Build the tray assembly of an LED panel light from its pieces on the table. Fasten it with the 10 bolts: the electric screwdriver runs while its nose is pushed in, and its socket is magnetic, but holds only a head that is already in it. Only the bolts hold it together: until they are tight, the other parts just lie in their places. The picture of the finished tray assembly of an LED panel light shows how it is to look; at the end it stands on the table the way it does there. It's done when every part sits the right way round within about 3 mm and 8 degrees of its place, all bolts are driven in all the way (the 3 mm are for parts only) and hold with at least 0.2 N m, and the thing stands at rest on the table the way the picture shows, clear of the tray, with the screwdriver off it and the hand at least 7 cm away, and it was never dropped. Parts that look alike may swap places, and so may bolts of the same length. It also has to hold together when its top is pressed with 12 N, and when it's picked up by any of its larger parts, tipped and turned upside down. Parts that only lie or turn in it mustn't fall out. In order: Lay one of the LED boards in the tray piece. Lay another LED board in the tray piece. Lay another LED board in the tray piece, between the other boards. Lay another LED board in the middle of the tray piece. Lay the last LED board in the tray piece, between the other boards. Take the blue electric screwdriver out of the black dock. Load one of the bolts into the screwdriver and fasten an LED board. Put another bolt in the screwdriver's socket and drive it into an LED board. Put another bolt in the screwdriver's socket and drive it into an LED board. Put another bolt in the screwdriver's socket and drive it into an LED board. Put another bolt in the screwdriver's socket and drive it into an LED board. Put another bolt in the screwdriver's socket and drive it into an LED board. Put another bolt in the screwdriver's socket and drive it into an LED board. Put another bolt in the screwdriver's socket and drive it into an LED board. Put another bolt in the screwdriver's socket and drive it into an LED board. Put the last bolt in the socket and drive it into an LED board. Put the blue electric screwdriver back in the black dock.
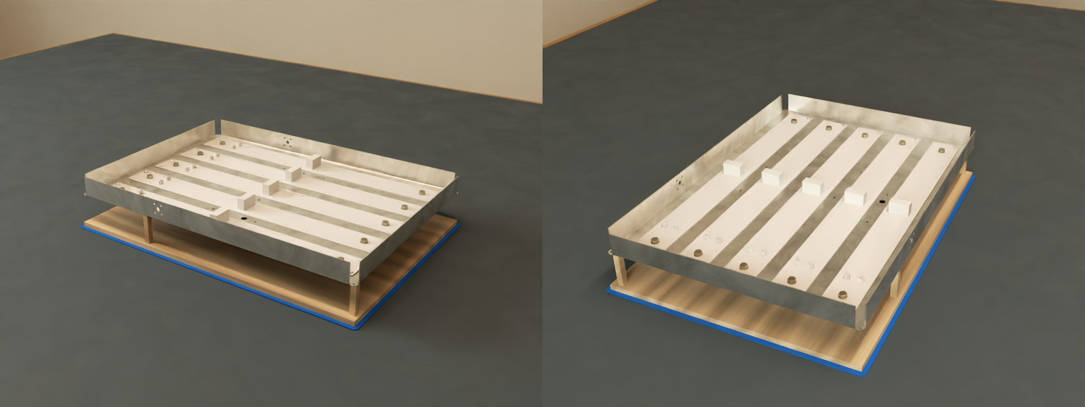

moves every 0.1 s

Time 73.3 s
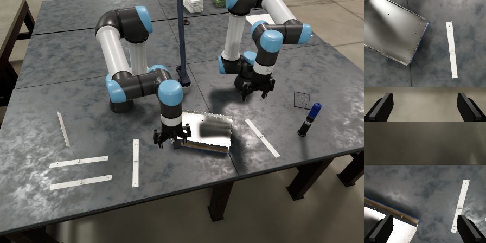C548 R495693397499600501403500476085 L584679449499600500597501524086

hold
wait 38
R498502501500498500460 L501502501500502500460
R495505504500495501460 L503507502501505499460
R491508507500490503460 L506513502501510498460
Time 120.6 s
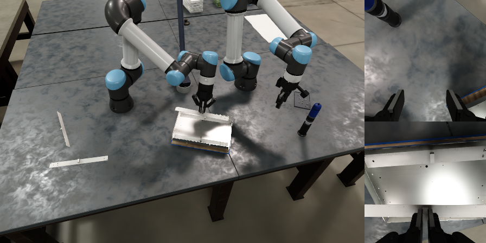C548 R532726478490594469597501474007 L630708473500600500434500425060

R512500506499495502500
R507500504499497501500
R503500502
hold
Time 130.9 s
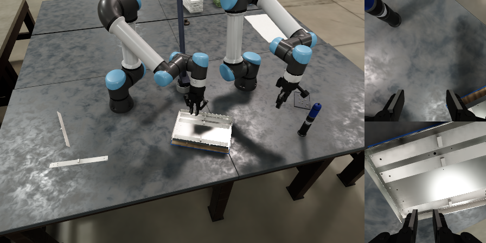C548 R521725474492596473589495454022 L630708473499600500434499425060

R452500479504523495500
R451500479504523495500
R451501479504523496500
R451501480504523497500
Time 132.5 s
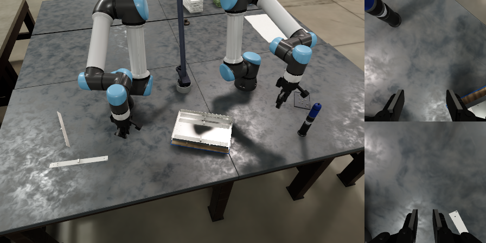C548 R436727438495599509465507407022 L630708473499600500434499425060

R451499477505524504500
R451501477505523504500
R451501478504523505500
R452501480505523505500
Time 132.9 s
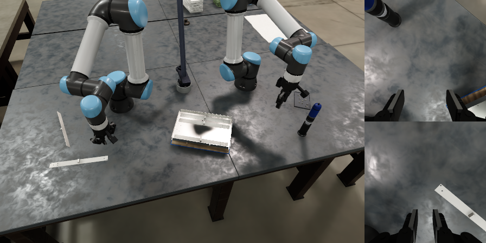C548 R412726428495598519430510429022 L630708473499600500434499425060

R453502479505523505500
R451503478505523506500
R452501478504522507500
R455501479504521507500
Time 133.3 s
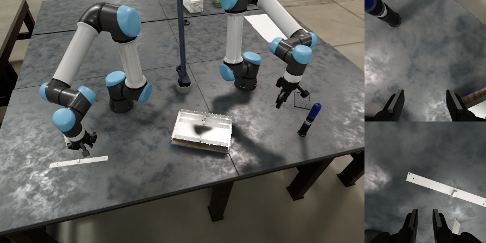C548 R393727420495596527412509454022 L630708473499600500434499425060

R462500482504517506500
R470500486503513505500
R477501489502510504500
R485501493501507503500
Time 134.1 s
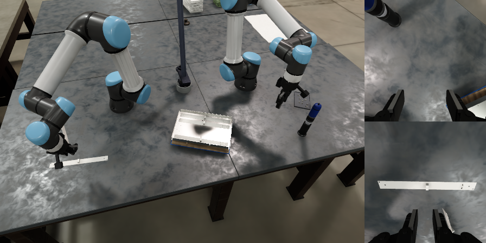C548 R374727411495594535401501483022 L630708473500600500434499425060

hold
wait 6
R500501500
R499507502
R499515505
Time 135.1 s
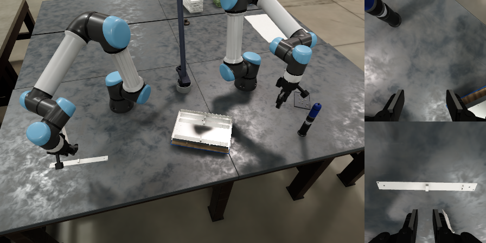C548 R374729412495594535401501483022 L630708473500600500434499425060

R498524508
R497532510
R496538513500501501500
R495539514
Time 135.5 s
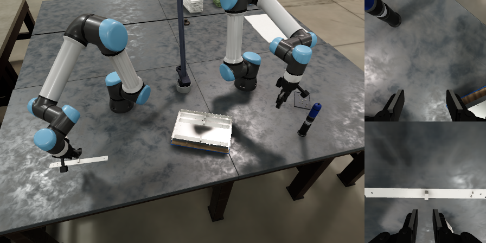C548 R373744417495593535401501484022 L630708473499600500434499425060

R496534511
R497527509
R499519506
R500515505
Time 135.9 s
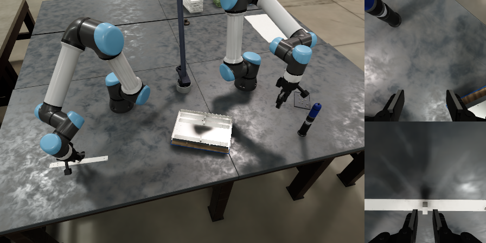C548 R372755420495593535401501484022 L630708473499600500434499425060

R500510503
R500507503
R500504502
R501503501
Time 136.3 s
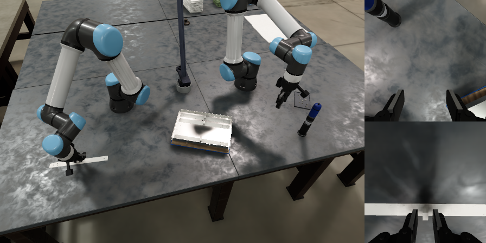C548 R372758421495594535401500484022 L630708473499600500434499425060

hold
hold
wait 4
R500500500500500500478
hold
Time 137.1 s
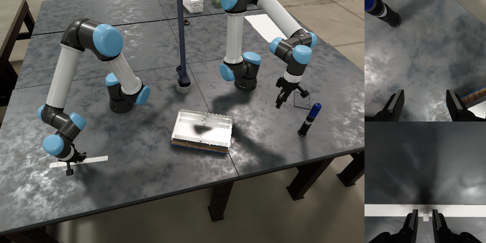C548 R372758421495594535401500484011 L630708473500600500434499425060

hold
hold
R500497500
R499490500
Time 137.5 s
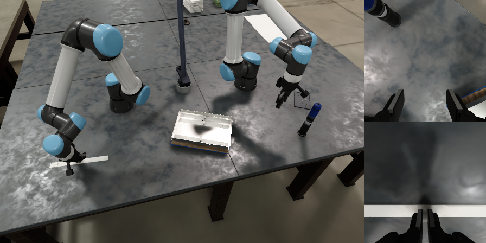C548 R372758421495594535401500484007 L630708473500600500434499425060

R499485500
R500485500
R501489500
R501495500
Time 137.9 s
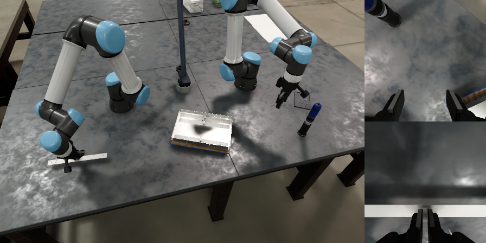C548 R372752421495594535401500484007 L630708473500600500434499425060

hold
hold
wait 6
R500494500
R500486500
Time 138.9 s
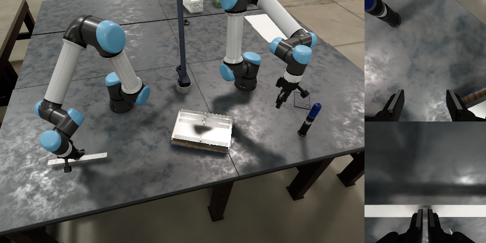C548 R372751421495594535401500484007 L630708473500600500434499425060

R504474501499498499500
R510465502499495498500
R522465506498490496500
R535474512498484494500
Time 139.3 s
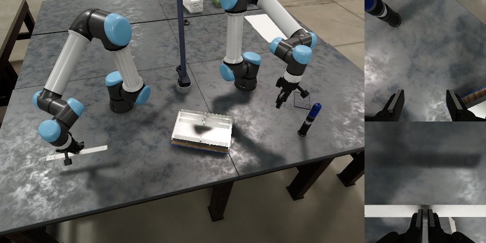C548 R377738423495595532403503476007 L630708473500600500434499425060

R545485515497479494500
R550494516496477493500
R552498516495476493500
R552497515495475493500
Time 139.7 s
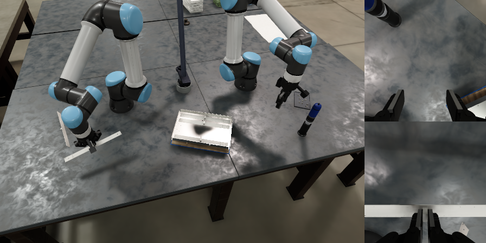C548 R398734429494597524417509445007 L630708473500600500434500425060

R552496516495475494500
R552497516495476495500
R552497516496475495500
R553496516496474495500
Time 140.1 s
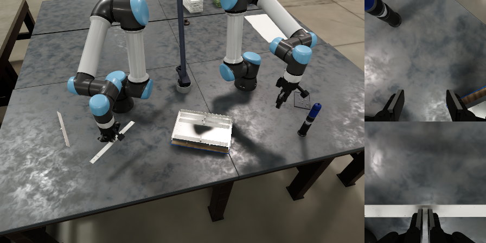C548 R421732436494599515446509417007 L630708473500600500434500425060

R550496516495475496500
R551497517495475497500
R551497516495475497500
R551496516495475498500
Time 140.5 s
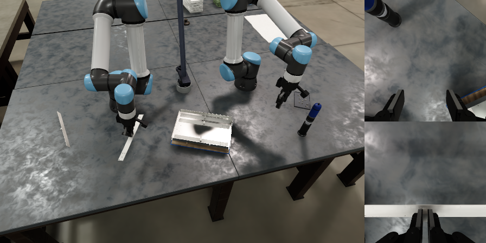C548 R443731443494600506481504402007 L630708473500600500434500425060

R553496516495475499500
R553497515496475499500
R552497514496474499500
R552497515495474500500
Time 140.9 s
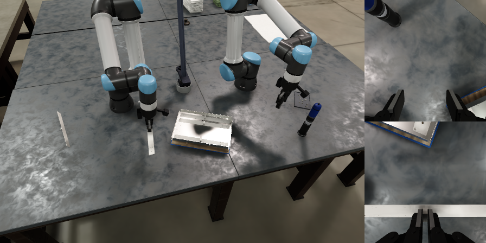C548 R466729450493600496520498402007 L630708473500600500434500425060

R552498516495475501500
R554498517495474501500
R553498517496475502500
R553497516495475503500
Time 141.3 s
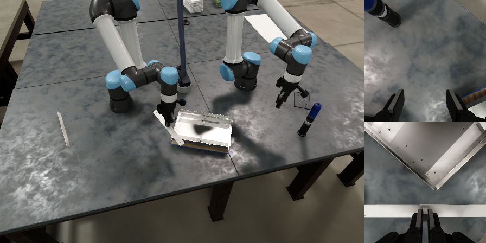C548 R489728457493599486556493418007 L630708473500600500434500425060

R552496515495475503500
R553496515495474504500
R552497514495475505500
R552497515495475505500
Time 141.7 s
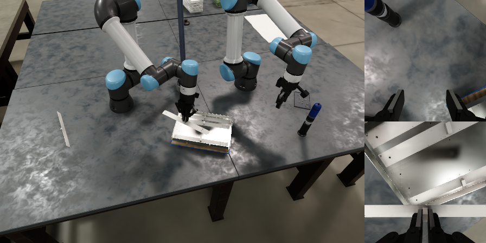C548 R511727464493597476583493445007 L630708473500600500434500425060

R548497514496478505500
R542497511496481505500
R533499509497485504500
R523499506498489502500
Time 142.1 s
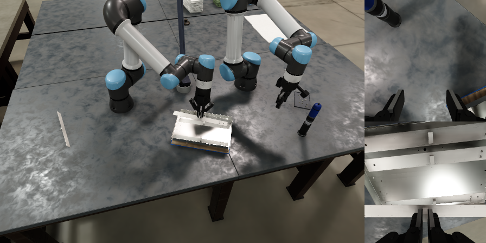C548 R528725469493595469595498470007 L630708473500600500434500425060

R516500503499492502500
R510500502499495501500
R506500501
R502500501499499500500
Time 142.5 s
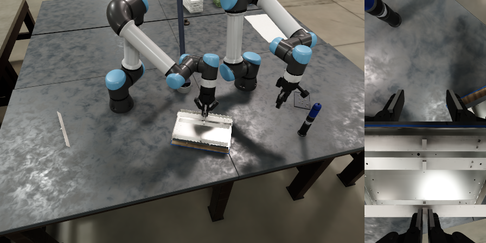C548 R535725470494594467598499480007 L630708473500600500434499425060

hold
R500500500500500500500
hold
hold
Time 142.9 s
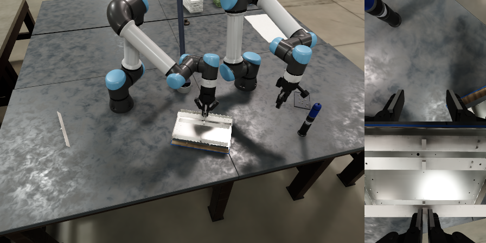C548 R535725470494594467598500481007 L630708473499600500434499425060

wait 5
R500501500
R500507500
R499514500
R499525499
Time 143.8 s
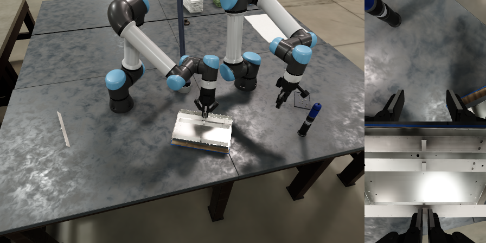C548 R535728470494594467598500480007 L630708473500600500434499425060

R499533499
R499534500
R499529500
R499522500
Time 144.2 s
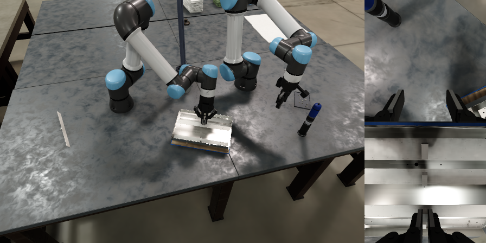C548 R534742470494594467598500480007 L630708473500600500434499425060

R500515500
R500510500
R500507500
R500504500
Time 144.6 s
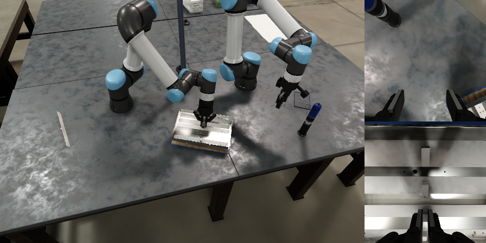C548 R534747470494594467598500481007 L630708473500600500434499425060

R500503500
hold
hold
hold
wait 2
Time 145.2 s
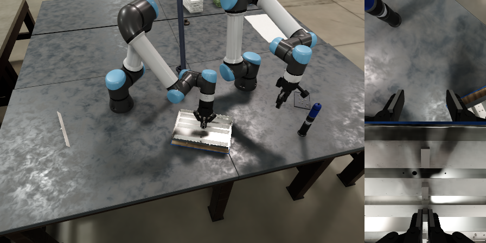C548 R534748470494594467598500481007 L630708473500600500434499425060

hold
R500501500
R500504501
R499505501
hold
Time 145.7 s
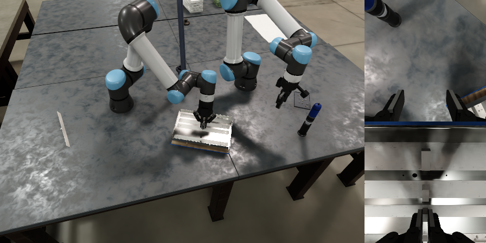C548 R534749470494594467598499480007 L630708473500600500434499425060

R500502500
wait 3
R500502500501500500515
hold
hold
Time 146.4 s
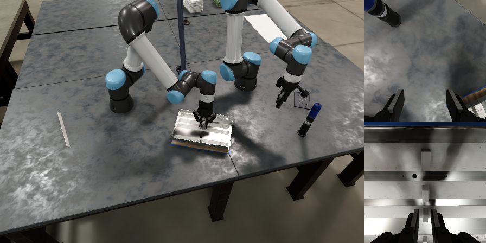C548 R534750470494594467598500480022 L630708473500600500434499425060

hold
R500499500
R500493500
R500485500
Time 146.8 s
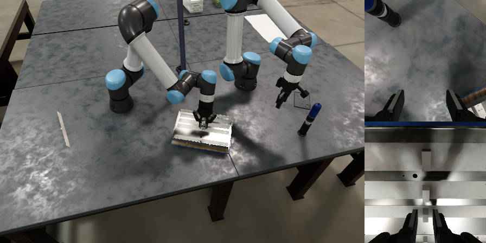C548 R534749470494594467598500480022 L630708473499600500434499425060

R500475500
R500469500
R501465500
R501464501
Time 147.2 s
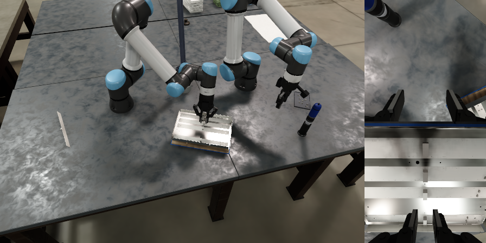C548 R534736470494594467598499480022 L630708473499600500434499425060

R500470501
R500479500500500501500
R500487500
R500490500
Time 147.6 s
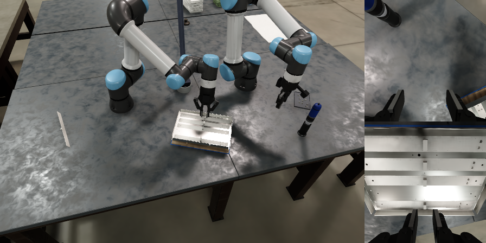C548 R534726471494594467598500480022 L630708473499600500434499425060

hold
hold
hold
R500500500
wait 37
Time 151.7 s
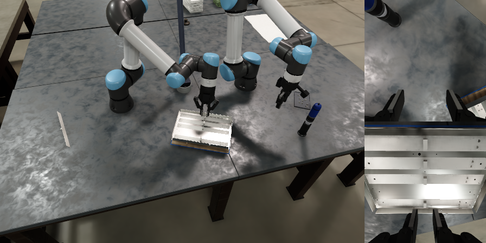C548 R534724471493594467598500480022 L630708473500600500434499425060

R498500500500502499500
R493500500500506497500
R487500499501511495500
R481500499501516493500
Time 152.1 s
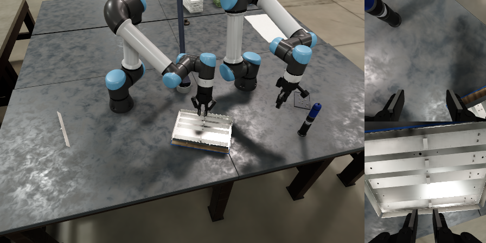C548 R530725470495595468595495468022 L630708473499600500434499425060

R476501499501520492500
R473502499502524490500
R471502499502526489500
R470501499502527490500
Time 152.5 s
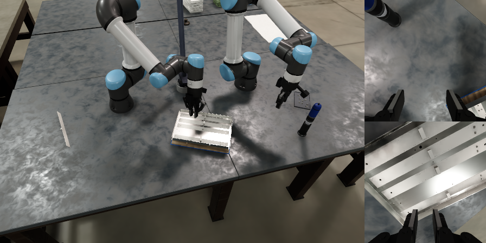C548 R520725470498596471578483440022 L630708473499600500434499425060

R470501499503526491500
R470500499503526490500
R471500499503527491500
R471501499503527491500
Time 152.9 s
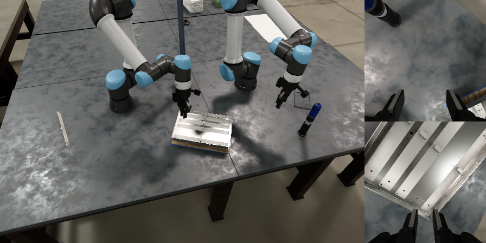C548 R505725470502597475540477411022 L630709473499600500434499425060

R470502498503527492500
R470502498504526492500
R470501499504527492500
R469500499504527492500
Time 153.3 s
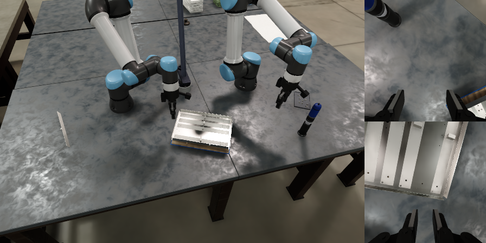C548 R492726470506598479498479402022 L630708473499600500434499425060

R469500499505527493500
R470501500505527493500
R469502500505527493500
R470502499505526493500
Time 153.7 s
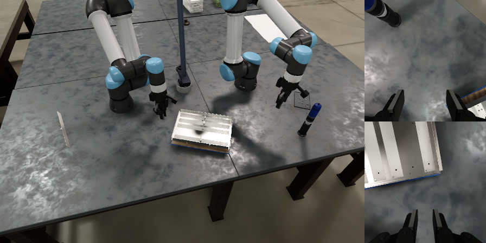C548 R478727470510598483457489411022 L630708473499600500434499425060

R469501499505527493500
R470501499506527494500
R470502498506527495500
R471502497506527495500
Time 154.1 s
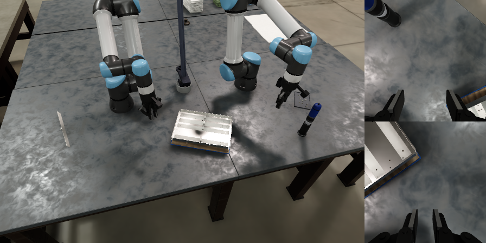C548 R465728469513598486424501436022 L630708473499600500434499425060

R471501498507527494500
R470501499507527494500
R469501499507527495500
R469501499508527496500
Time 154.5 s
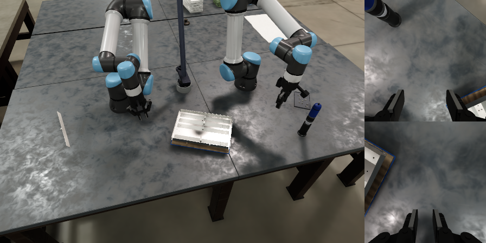C548 R452728469517598490405514473022 L630708473499600500434499425060

R470500499508527496500
R471500499508526496500
R470500499508526496500
R469500499508527496500
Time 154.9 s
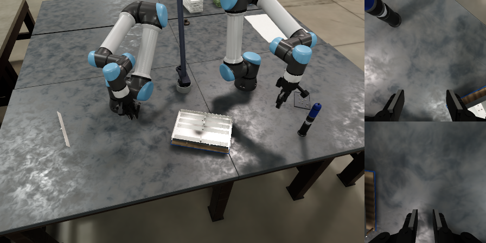C548 R439728468521598494404522515022 L630708473500600500434499425060

R470500499509527497500
R471500500509527497500
R471501501509527497500
R470502500510526497500
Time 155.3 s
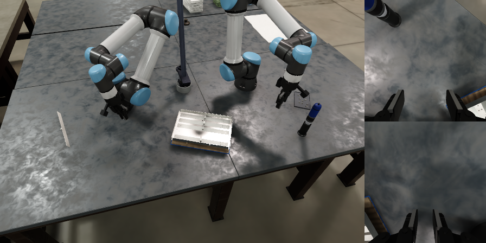C548 R427728468525597497420522555022 L630708473500600500434499425060

R470502499510526497500
R470501499510526498500
R469501499510527499500
R469501499510526499500
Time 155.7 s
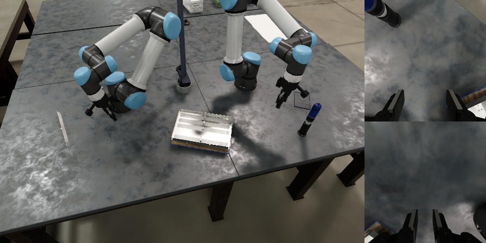C548 R413729468528596501450514585022 L630708473499600500434499425060

R469501499511526499500
R470501499511526499500
R471501499510526499500
R471501499510526499500
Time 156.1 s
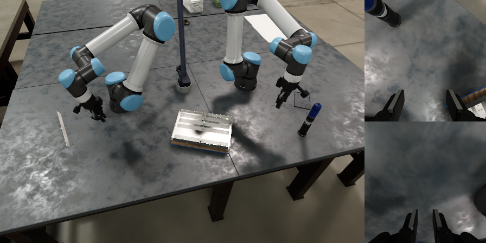C548 R400729467532595505488499599022 L630708473499600500434499425060

R472501499511526500500
R471501500512526500500
R477501500509520500500
hold
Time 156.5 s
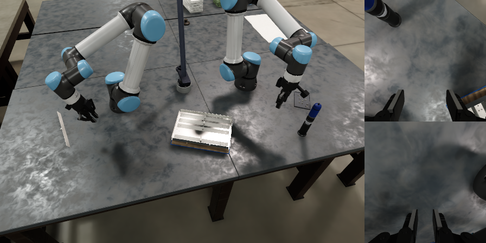C548 R390729467535593508520484597022 L630708473499600500434499425060

R499500500501501501500
hold
R500500500
R497500500501502500500
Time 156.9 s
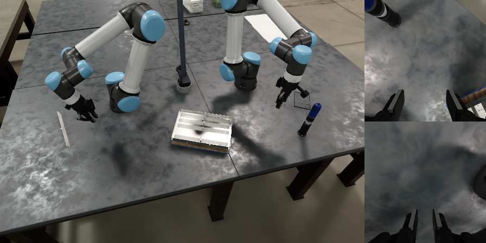C548 R389729467534594508521484597022 L630708473499600500434499425060

R485501499506512500500
R474502499510522500500
R470502499512526500500
R471501498512525501500
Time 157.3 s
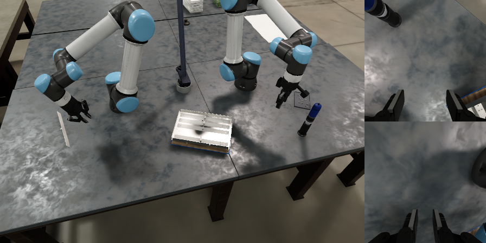C548 R379730467537592511549470582022 L630708473499600500434499425060

R470500498512525501500
R469500498513526502500
R469501499513525502500
R469502499513525502500
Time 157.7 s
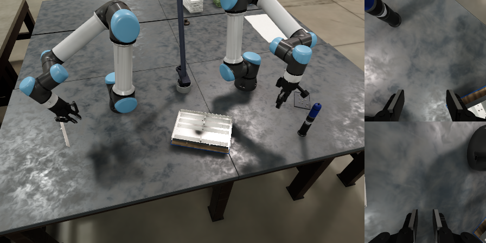C548 R365730466540590515576458550022 L630708473499600500434499425060

R470501499514525502500
R470501498514525502500
R471500498514525503500
R470500499514525503500
